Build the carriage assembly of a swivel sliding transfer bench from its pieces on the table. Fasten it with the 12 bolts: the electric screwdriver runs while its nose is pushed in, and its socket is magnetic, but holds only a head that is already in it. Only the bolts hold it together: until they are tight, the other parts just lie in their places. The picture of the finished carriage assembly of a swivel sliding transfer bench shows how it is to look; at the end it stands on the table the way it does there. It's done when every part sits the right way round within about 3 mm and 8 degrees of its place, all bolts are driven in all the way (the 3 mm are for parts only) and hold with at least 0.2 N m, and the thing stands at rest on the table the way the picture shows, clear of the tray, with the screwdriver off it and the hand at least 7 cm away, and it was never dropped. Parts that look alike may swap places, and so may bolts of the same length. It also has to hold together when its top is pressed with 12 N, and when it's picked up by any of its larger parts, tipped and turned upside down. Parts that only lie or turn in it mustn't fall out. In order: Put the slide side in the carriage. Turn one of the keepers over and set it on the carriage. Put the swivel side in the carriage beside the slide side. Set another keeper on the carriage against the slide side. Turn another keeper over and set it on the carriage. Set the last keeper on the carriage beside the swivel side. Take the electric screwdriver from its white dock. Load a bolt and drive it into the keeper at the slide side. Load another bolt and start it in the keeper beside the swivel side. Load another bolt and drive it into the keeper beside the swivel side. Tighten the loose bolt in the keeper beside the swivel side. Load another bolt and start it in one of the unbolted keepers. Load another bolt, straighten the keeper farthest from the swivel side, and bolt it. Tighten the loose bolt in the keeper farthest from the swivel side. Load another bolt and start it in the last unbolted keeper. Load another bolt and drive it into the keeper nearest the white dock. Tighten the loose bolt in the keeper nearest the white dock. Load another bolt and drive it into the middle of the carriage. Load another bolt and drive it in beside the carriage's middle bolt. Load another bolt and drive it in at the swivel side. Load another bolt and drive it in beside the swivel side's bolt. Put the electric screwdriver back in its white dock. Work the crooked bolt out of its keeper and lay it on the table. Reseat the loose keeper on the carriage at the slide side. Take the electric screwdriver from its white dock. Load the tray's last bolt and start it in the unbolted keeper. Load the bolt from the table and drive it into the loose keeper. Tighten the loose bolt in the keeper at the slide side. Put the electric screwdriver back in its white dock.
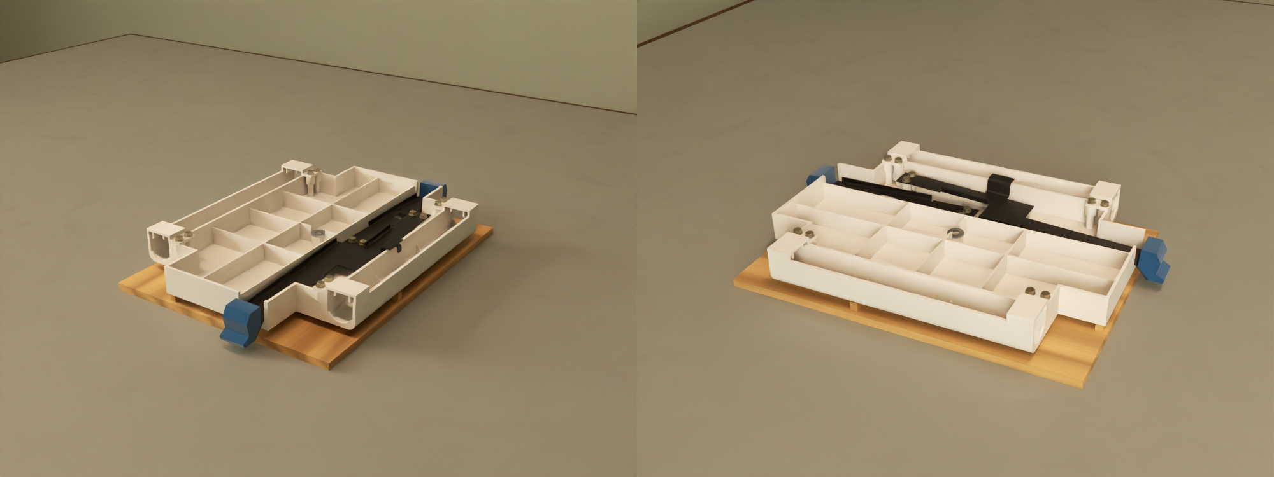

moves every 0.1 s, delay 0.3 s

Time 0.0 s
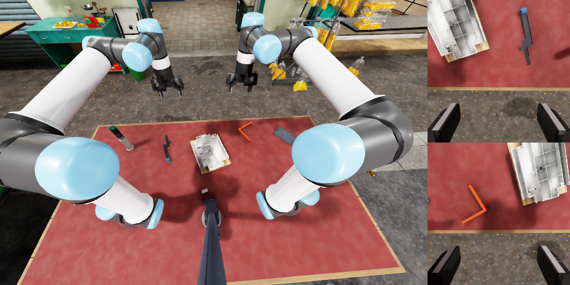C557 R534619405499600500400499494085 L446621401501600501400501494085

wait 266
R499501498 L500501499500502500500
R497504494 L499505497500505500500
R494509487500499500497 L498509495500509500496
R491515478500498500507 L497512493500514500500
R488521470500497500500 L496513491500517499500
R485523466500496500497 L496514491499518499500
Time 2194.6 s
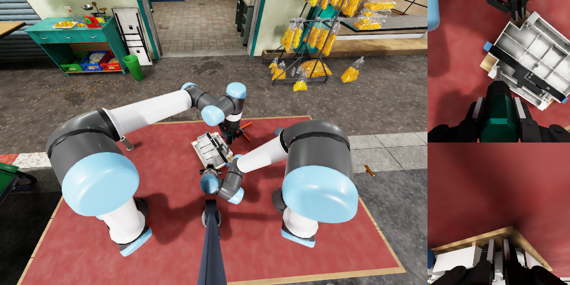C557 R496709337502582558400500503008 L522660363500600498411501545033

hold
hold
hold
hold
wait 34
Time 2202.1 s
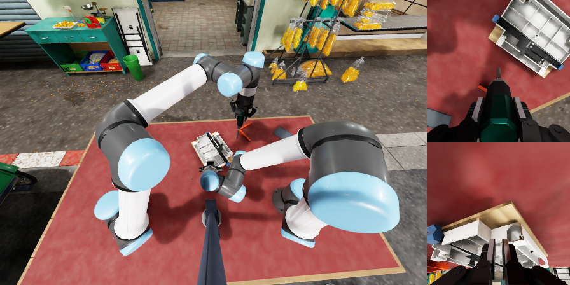C557 R495696336500583556400500500008 L538639382500600498411501545033

R474502491488488497500 L500498500
R474505492488487497500
R473507491487487498500
R473507490487487498500 L500499500
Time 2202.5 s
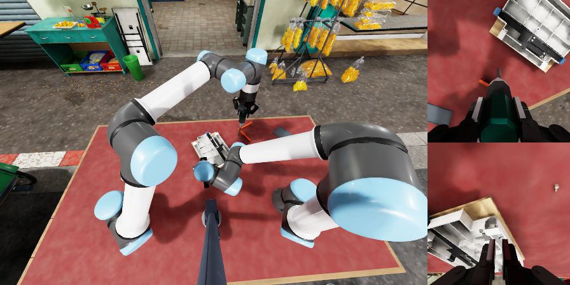C557 R483692332495591541402503481008 L540639383500600498411501545033

R473508490487487498500
R474511491487487498500
R481518494491490498500
R488526497494494499500
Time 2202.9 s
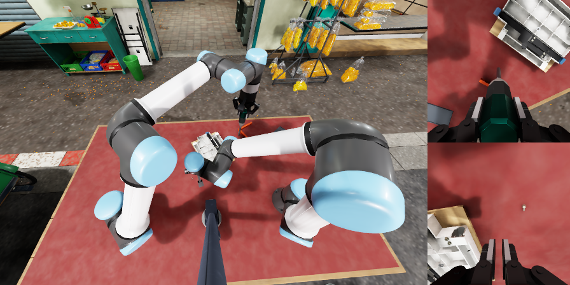C557 R473695329493597524407502464008 L539639383500600498411501545033

R494526498
R499519499499499501500
R500510500
hold
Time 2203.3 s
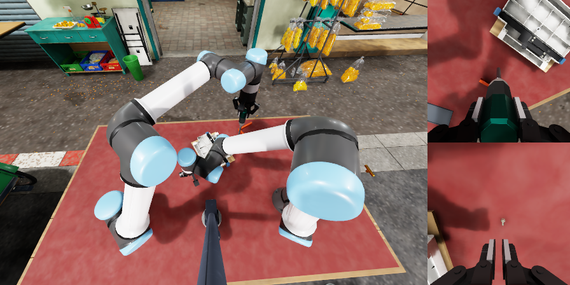C557 R467705327493599514411500455008 L539639383500600498411501545033

hold
hold
hold
hold
hold
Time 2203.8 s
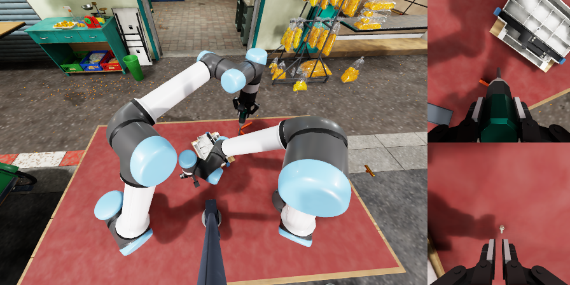C557 R467706327493599514411499455008 L539639383500600498411501545033

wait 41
R500502500
R497508500499499500500
R495512500
R497510501500499500500
R499506501
R500504500
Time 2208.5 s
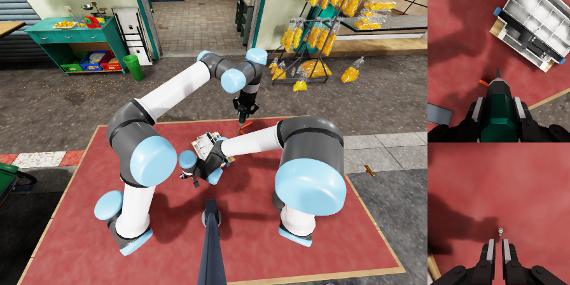C557 R466709327493599513411499454008 L540639383500600498411501545033

R500502500
R500502500
R500502500
R500503500
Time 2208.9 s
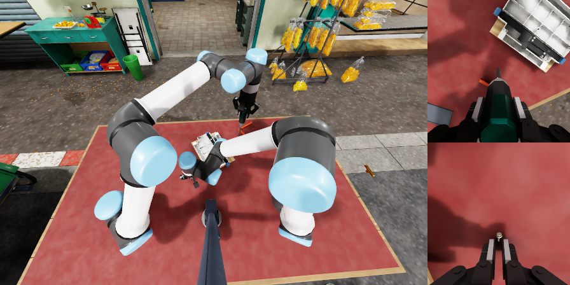C557 R466711327492599513411499453008 L539639383500600498411501545033

R500504500
hold
R500503500
hold
R500502500
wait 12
R501502499500502500500
R502503498500503500500
R501503498500502500500
R501503498500501500492
hold
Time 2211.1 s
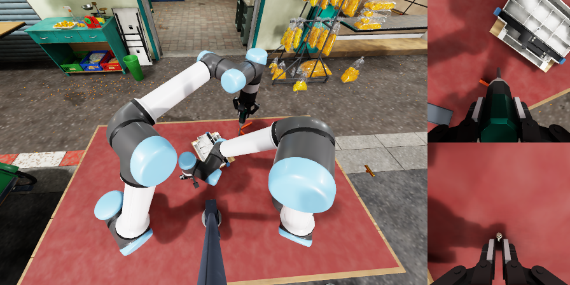C557 R466711327493599513411499455008 L539639383500600498411501545033

hold
hold
hold
hold
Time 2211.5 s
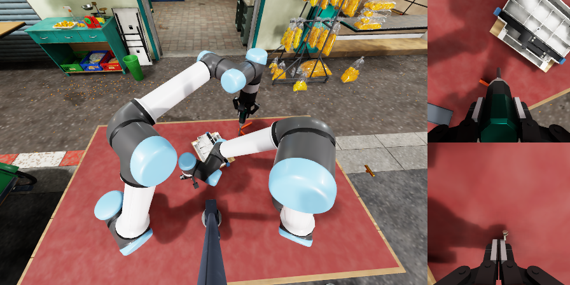C557 R466711327493599514410500456000 L539639383500600498411501545033

hold
hold
hold
hold
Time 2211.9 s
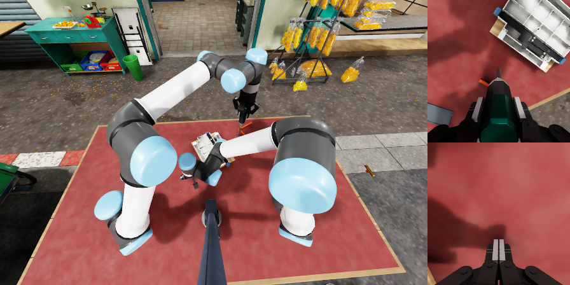C557 R466711327493599514410500456000 L539639383500600498411501545033

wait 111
R501502499
R501500499500500500514
R501496499500500500507
R500490499500500500509
